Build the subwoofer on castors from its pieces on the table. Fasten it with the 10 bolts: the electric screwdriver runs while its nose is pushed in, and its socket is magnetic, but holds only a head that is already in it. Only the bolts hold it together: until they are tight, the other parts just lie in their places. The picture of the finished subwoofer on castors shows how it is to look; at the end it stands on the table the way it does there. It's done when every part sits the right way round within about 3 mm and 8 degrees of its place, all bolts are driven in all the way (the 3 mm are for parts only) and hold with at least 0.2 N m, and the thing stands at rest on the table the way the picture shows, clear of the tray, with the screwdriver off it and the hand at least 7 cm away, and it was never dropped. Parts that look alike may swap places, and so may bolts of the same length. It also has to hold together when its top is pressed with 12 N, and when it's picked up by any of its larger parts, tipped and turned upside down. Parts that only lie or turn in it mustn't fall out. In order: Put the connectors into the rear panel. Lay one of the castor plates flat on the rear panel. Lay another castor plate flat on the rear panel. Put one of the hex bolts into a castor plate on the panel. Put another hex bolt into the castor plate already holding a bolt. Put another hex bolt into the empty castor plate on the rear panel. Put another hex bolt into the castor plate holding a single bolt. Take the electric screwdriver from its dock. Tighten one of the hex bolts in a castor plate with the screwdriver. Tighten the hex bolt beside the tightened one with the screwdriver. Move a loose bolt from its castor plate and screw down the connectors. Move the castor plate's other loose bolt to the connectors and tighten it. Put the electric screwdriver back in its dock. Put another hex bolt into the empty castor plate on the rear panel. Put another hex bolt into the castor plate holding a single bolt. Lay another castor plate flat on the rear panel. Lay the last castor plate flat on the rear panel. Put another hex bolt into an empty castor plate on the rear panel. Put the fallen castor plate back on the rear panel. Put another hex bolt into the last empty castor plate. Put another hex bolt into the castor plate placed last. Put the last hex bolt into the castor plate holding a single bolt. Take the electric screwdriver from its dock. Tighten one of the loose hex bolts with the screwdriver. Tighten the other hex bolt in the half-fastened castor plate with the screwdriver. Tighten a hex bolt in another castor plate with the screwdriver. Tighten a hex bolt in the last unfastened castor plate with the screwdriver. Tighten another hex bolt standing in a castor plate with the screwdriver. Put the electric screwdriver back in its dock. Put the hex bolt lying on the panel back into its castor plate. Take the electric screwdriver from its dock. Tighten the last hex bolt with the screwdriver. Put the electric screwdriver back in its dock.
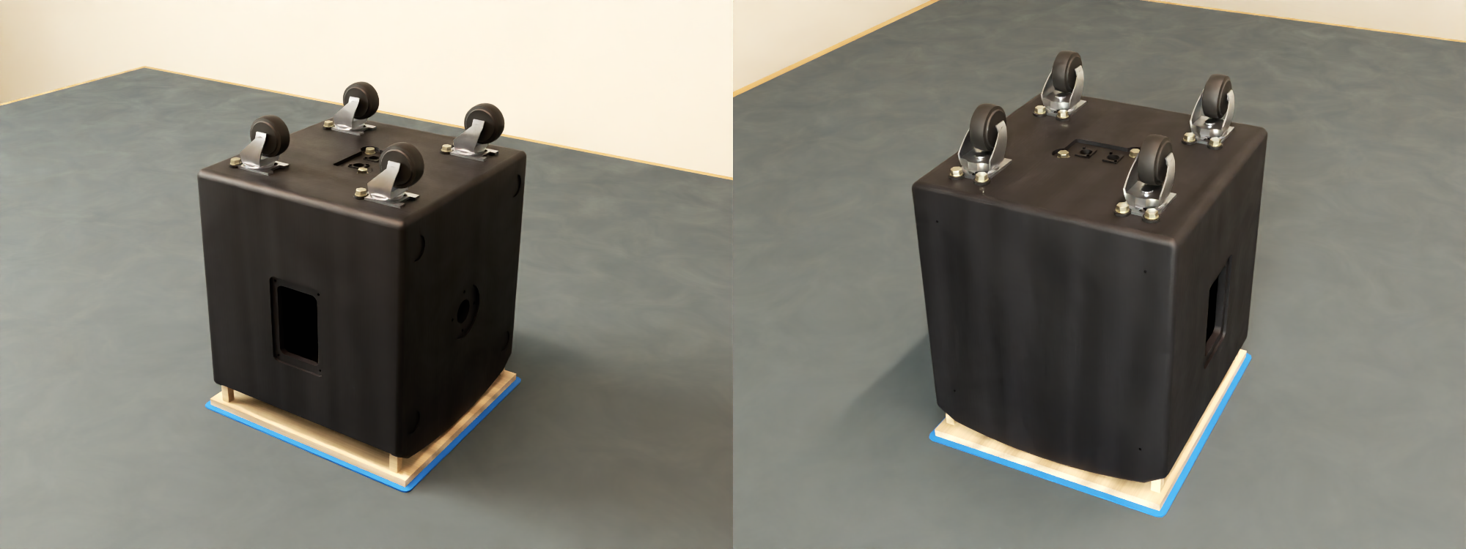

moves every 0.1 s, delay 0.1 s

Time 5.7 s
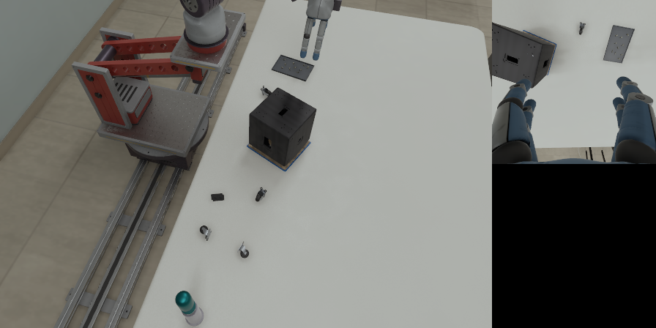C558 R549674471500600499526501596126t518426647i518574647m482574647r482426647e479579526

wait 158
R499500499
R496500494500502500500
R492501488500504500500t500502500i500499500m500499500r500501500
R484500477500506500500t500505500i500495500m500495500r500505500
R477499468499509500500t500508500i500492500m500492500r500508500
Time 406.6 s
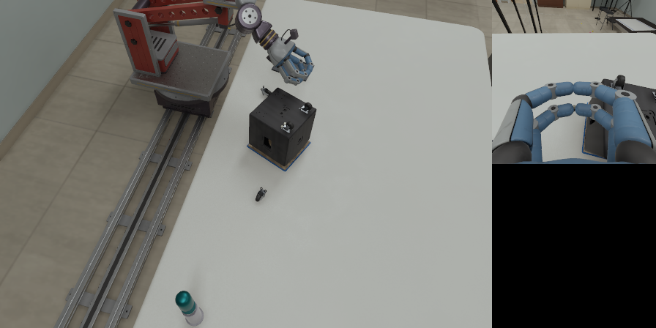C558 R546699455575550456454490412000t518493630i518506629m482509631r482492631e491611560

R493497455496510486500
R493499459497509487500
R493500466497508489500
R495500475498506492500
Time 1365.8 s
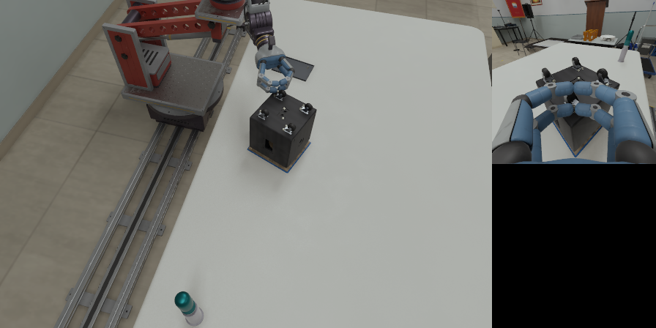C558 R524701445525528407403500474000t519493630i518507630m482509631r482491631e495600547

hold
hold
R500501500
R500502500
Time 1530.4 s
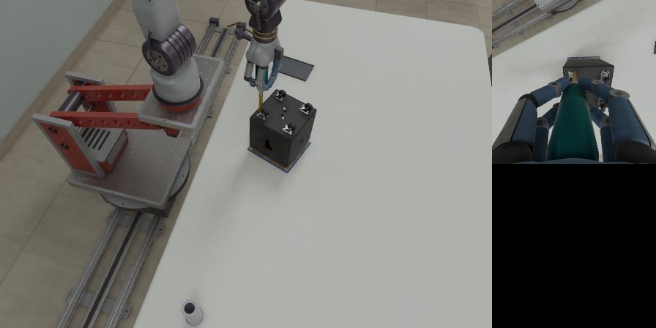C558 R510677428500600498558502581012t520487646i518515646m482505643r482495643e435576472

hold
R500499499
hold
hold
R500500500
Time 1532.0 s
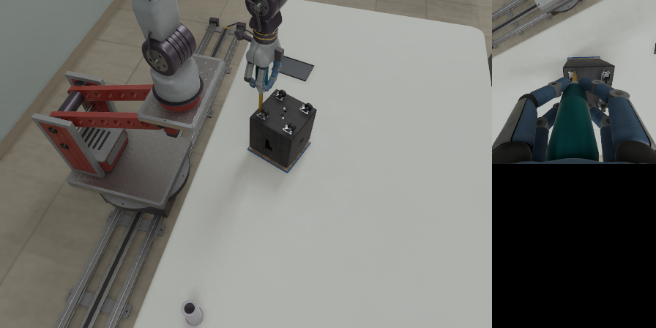C558 R510677428499600498558502581012t520487646i518515646m482505643r482495643e435576471

hold
hold
R500503500
hold
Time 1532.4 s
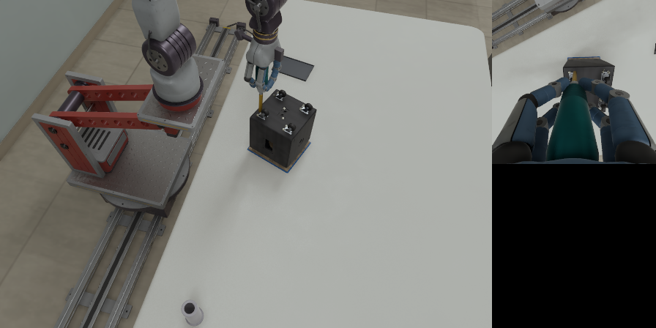C558 R510677428499600498558502581012t520487646i518515646m482505643r482495643e435576471

hold
hold
hold
R500503499
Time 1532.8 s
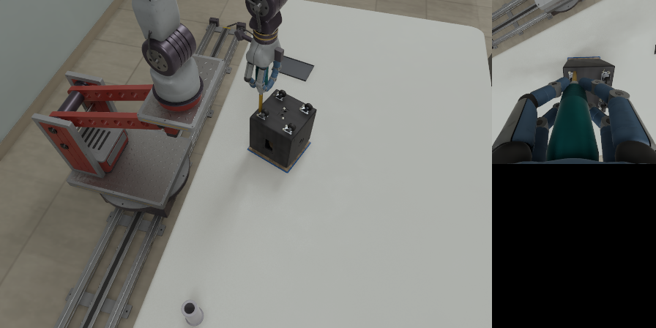C558 R510678428499600498558502581012t520487646i518515646m482505643r482495643e435576471

hold
hold
hold
R500503500
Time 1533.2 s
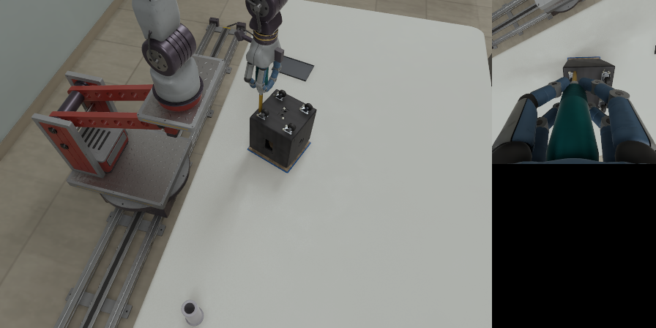C558 R510678428499600498558502581012t520487646i518515646m482505643r482495643e436576471

Ri501474487
Ri501474487
Ri501474487
Ri501474487
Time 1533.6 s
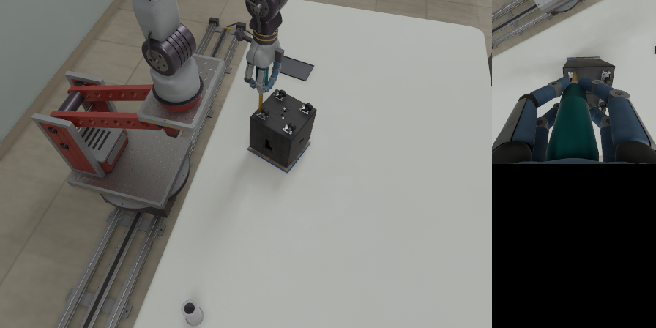C558 R510678428499600498558502581012t520487646i518515646m482505643r482495643e436576471

R500503500i501474487
Ri501474487
Ri501474487
Ri501474487
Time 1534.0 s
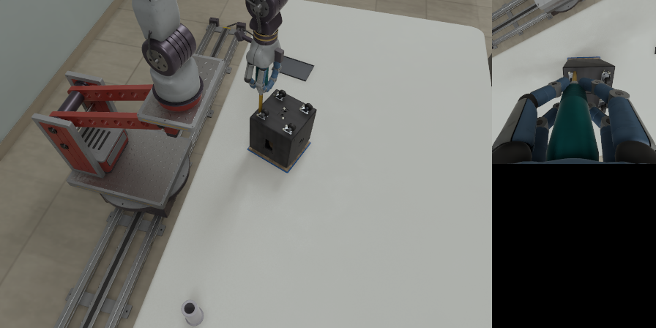C558 R510678428499600498558502581012t520487646i518515646m482505643r482495643e436576471

Ri501474487
R500503499i501474487m501483491
Ri501474487m501483491
Ri501474487m501483491
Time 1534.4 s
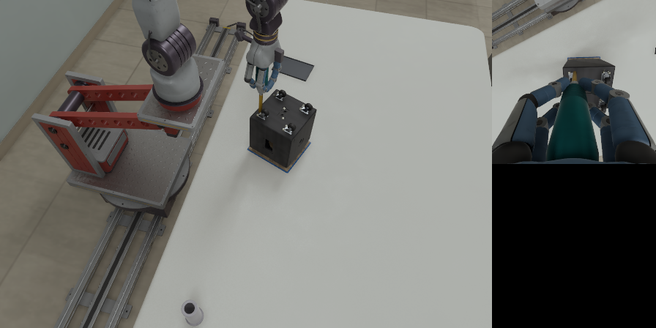C558 R510678428499600498558502581012t520487646i518515646m482505643r482495643e436576471

Ri501474487m501483491
Ri501474487m501483491
R499503500i501474487m501483491r500516491
Ri501475487m501483490
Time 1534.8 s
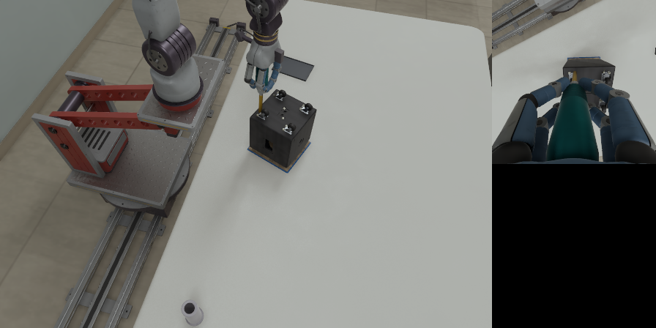C558 R510678428499600498558502581012t520487646i518515646m482506643r482495643e436576471

Ri501475487m501483490
Rt498517492i501475487m501483491
Ri501475488m501482491
Ri501475487m501482490
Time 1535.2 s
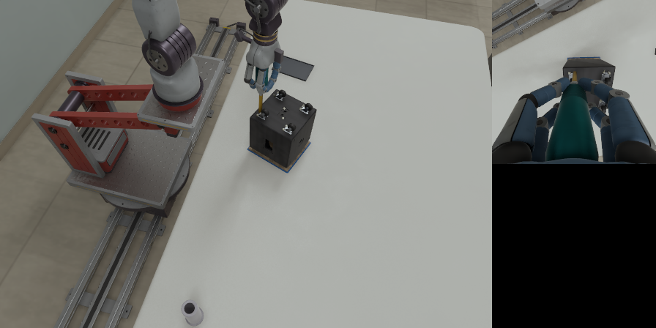C558 R510679428499600498558502582011t520487646i518514646m482506643r482495642e436576471

Ri501475487m501483490
Rt498516492i501475488m501483491
Ri501476488m501483491r500515492
Ri501476488m501483491
Ri501476488m501483491
Ri501476488m501483491
Ri501476488m501483491
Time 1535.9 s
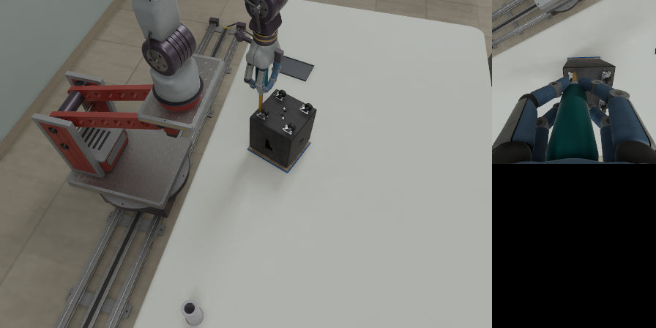C558 R510679428500600498558502581011t520488646i518514646m482506643r482495642e436576471

Ri501476488m501483491
Ri501476488m501483491
Ri501476488m501483491
Rt498515492i501476488m501483491
Ri501476488m501483491
Ri501476488m501483491
Rt498516492i501476488m501483490
Ri501475488m501482490r501516492
Ri501475487m501482490r501516491
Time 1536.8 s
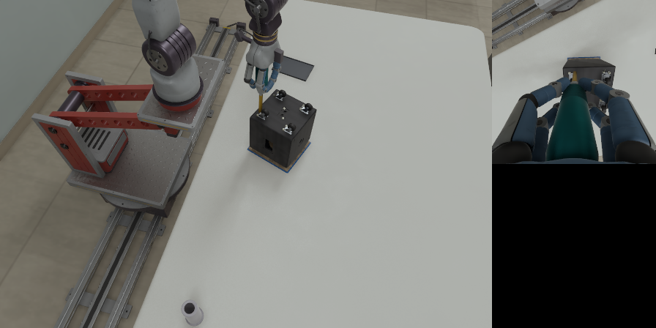C558 R510679428500600498558502581011t520487645i518514646m482506643r482495642e436576471

Ri501475487m501482490r501516491
Ri501475488m501482490r501516491
Ri501476488m501483490r501516491
Ri501476488m501483490r501516491
Ri501476488m501483490r501516491
Ri501476488m501482490r501516491
Ri501475488m501482490r501516491
Ri501476488m501482490r501516491
Ri501476488m501482490r501516491
Ri501476488m501482490r501516491
Ri501476488m501482490r501516491
Ri501476488m501482490r501516491
Ri501476488m501482490r501516491
Ri501476488m501482490r501516491
Ri501476488m501482490r501516491
Ri502476488m501482490r501516491
Ri502476488m501482490r501516491
Ri502476488m501482490r501516491
Ri502476488m502482490r501516491
Ri502476488m502482490r501516491
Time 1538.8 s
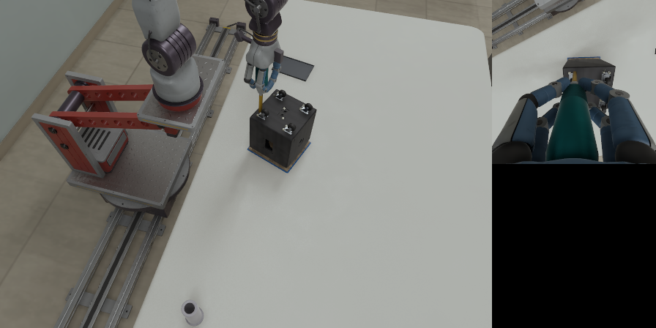C558 R510679428500600498558502581011t520487645i518514646m482506643r482495643e436576471

Ri502476488m502482490r501516491
Ri502476488m502482490r501516491
Ri502476488m502482490r501516491
Ri502476488m502482489r501516491
Ri502476488m502482489r501516491
Ri502476488m502482489r501516491
Ri502476488m502482490r501516491
Ri502476488m502482490r501516491
Ri502476488m502482489r501516491
Ri502476488m502482489r501516491
Ri502476488m502482489r501516491
Ri502476488m502482489r501516491
Ri502476488m502482489r501516491
Ri502476488m502482489r501516491
Ri502476488m502482489r501516491
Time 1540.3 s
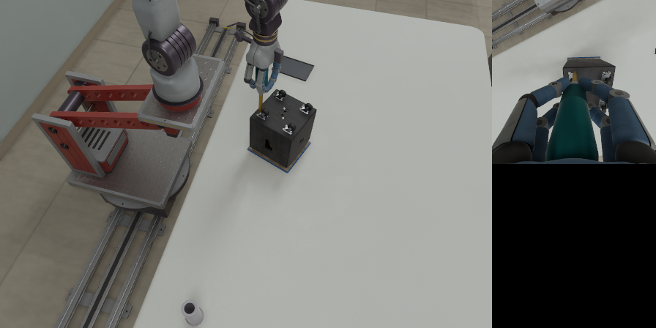C558 R510679428500600498558502581011t520487645i518514646m482506643r482495643e436576471

Ri502476488m502482489r501516491
Ri502476488m502482489r501516491
Ri502476488m502482489r501516491
Ri502476488m502482489r501516491
Ri502476488m502482489r501516491
Ri502476488m502482489r501516491
Ri502476488m502482489r501516491
Ri502476488m502482489r501516491
Ri502476488m502482489r501516491
Ri502476488m502482489r501516491
Ri502476488m502482489r501516491
Ri502476488m502482489r501516491
Ri502476488m502482489r501516491
Ri502476488m502482489r501516491
Ri502476488m502482489r501516491
Ri502476488m502482489r501516491
Ri502476488m502482489r501516491
Rt497516492i502476488m502482489r501516491
Ri502476488m502482489r501516491
Ri502476488m502482489r502516491
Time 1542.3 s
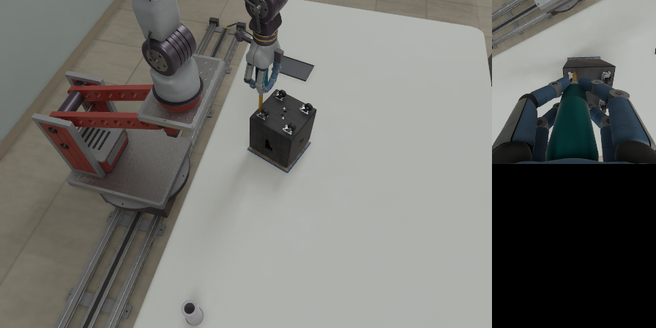C558 R510679428500600498558502581011t520487645i518514646m482506643r482495642e436576471

Ri502476488m502481489r502516491
Rt498516492i502476488m502481489r502517491
Ri502476488m502481489r502517491
Ri502476488m502481489r502517491
Ri502476488m502481489r502516491
Ri502476488m502481489r502516491
Ri502476488m502481489r502516491
Ri502476488m502481489r502516491
Ri502476488m502481489r502516491
Ri502476488m502481489r502516491
Ri502476488m502481489r502516491
Ri502476488m502481489r502516491
Ri502476488m502481489r502516491
Ri502476488m502481489r502517491
Ri502476488m502481489r502517491
Ri502476488m502481489r502516491
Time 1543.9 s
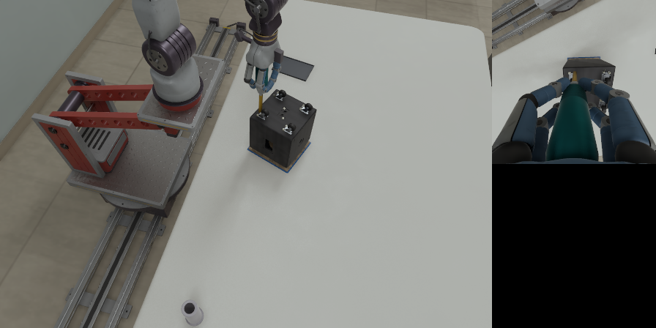C558 R510679428499600498558502581011t520487645i518514646m482506643r482495642e436576471

Ri502476488m502481489r502516491
Ri502476488m502481489r502516491
Ri502476488m502481489r502516491
Ri502476488m502481489r502517491
Ri502476488m502481489r502517491
Ri502476488m502481489r502517491
Ri502476488m502481489r502516491
Ri502476488m502481489r502516491
Ri502476488m502481489r502516491
Ri502476488m502481489r502517491
Ri502476488m502481489r502517491
Ri502476488m502481488r502517490
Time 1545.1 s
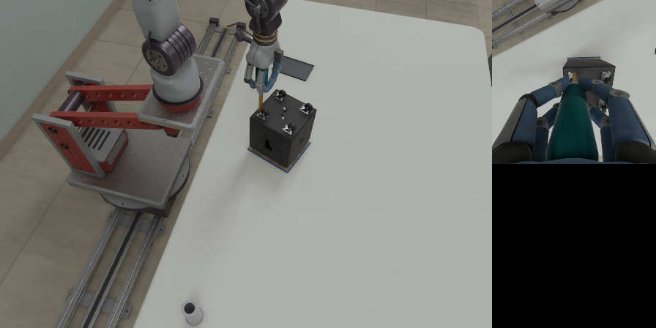C558 R510679428499600498558502581011t520487645i518514646m482506643r482495642e436576471

R500499500i502476488m502481488r502517490
R501495500i502476489m502481489r502516491
R503488502i502476488m502481489r502517491
R506479505i502476488m502481489r502517491
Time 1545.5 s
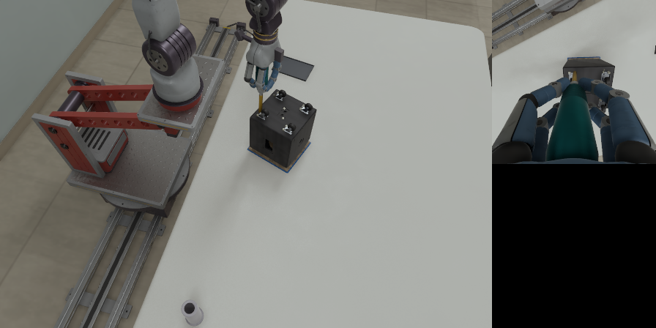C558 R510678428499600498558502581011t520487646i518514646m482506643r482495642e435576471

R510470511i502476488m502481489r502517491
R515468516i502476488m502481489r502516491
R520473523500500499500i502477488m502482489r502516491
R522483527i502477488m502482489r502516491
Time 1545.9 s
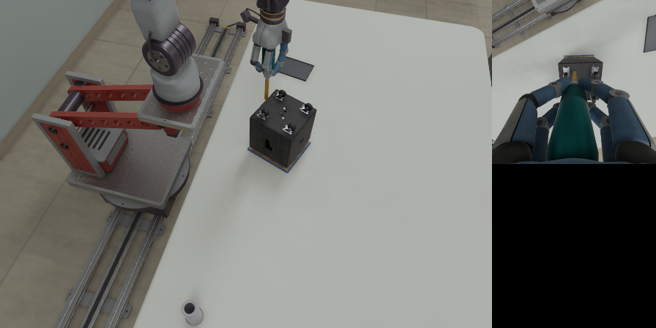C558 R515666433500600497558503581011t520487646i518514646m482506643r482495643e433576472

R522494527i502477489m502482489r502516491
R520504523i502477489m502482489r502516491
R515509517i502477489m502482489r502516491
R509509511i502477489m502482489r502516491
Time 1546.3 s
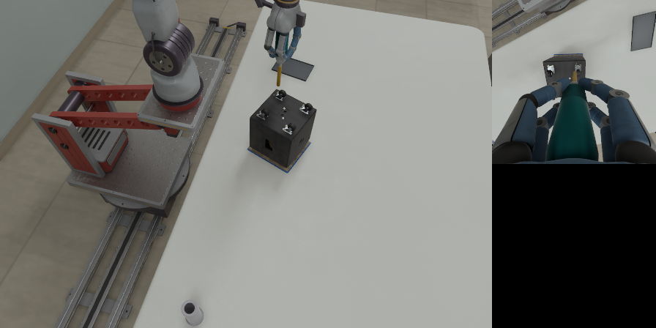C558 R524665443500600497558502581011t520487646i518514646m482506643r482495643e435576470

R504505506500500499500i502477489m502482489r502516491
Ri502477489m502482489r502516491
Ri502477489m502482489r502516491
Rt498515493i502477489m502482489r502516491
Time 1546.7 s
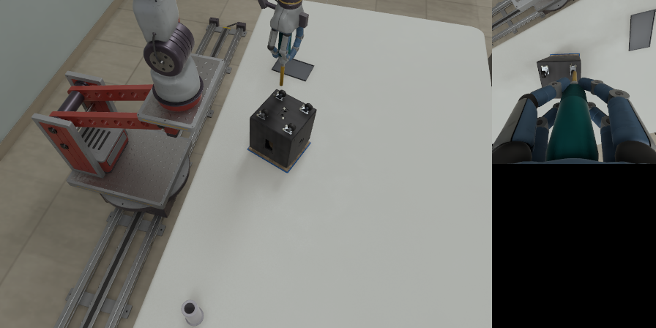C558 R525667446501600497558502581011t520487646i518514646m482506643r482495643e437576470

Ri502477489m502482489r502516491
Ri502477489m502482489r502516491
Ri502477489m502482489r502516491
Ri502477489m502482489r502516491
Ri502478489m502482489r502515491
Ri502478490m502483490r502515492
Ri502478490m502483490r502515492
Ri502478490m502483490r502515492
Ri502478489m502483489r502515491
Ri503478490m502483490r502515492
Ri503478490m502483490r502515492
Ri503478490m502483490r502515492
Ri503478490m502483490r502515492
Ri503478490m502483490r502515492
Ri503478490m502483490r502515492
Ri503478490m502483490r502515492
Ri503478490m502483490r502515492
Ri503478490m502483490r502515492
Ri503478490m502483490r502515492
Ri503478490m502483490r502515492
Ri503478490m502483490r502515492
Ri503478490m502483490r502515492
Ri503479490m502483490r502515492
Ri503479490m502483490r502515492
Ri503479490m502483490r502515492
Ri503478490m502483490r502515492
Ri503478490m502483490r502515492
Ri503478490m502483490r502515492
Ri503479490m503483490r502515492
Ri503479490m503483490r502515492
Ri503479490m503483490r502515492
Ri503478490m503483490r502515492
Rt497515493i503478490m503483490r502515492
Ri503478490m503483490r502515492
Ri503479489m503483490r502515492
Ri503479489m503483490r502515492
Ri503479490m503484491r502514493
Ri503479490m503484490r502514492
Ri503479490m503484490r502514492
Ri503479490m503484490r502514492
Ri503479490m503484491r502514493
Ri503479490m503483491r502514493
Ri503479489m502483490r502515492
Ri503479490m502483490r502515492
Ri503479490m502483490r502514492
Ri503479490m502484490r502514492
Ri503479490m502484490r502514492
Ri503479490m502484490r502514492
Ri503479490m502484490r502514492
Ri503479490m502483490r502515492
Ri503479489m502483490r502515492
Ri503479489m502483490r502515492
Ri503479490m502483490r502515492
Ri503479490m502483490r502515492
Ri503479490m502483490r502515492
Ri503479490m502483490r502515492
Ri502479490m502483490r502515492
Ri502479489m502483490r502515492
Ri502479490m502483490r502515492
Rt499515492i500477488m500485492
R499503501
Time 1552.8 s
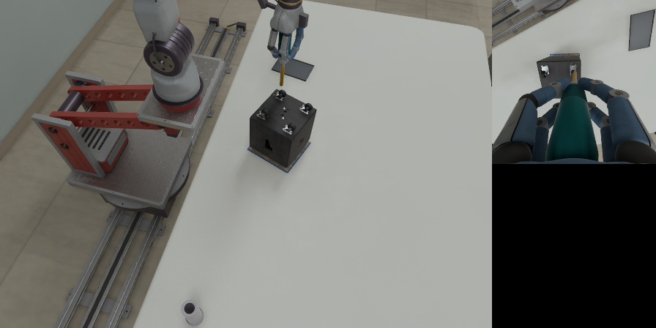C558 R525667446501600497558502581011t519487646i518514646m482506643r482495643e437576470

R498508502501500501500
R497512503t498516492i500476488m500484491
R497512504i500475487m500483491r500516491
R497511503
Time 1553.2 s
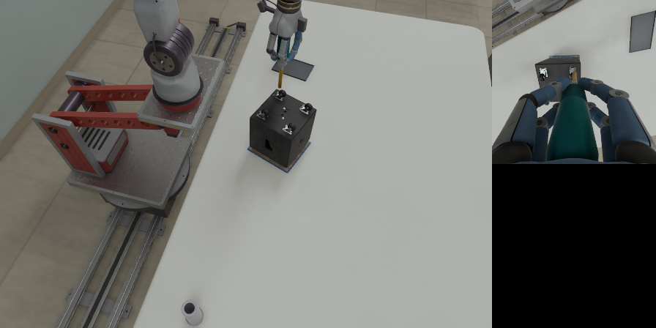C558 R524671447500600498558502581011t520487646i518514646m482506643r482495643e438576470

R499510501
R499509500i500476487
R500506500
R500503500m500484491r500516492
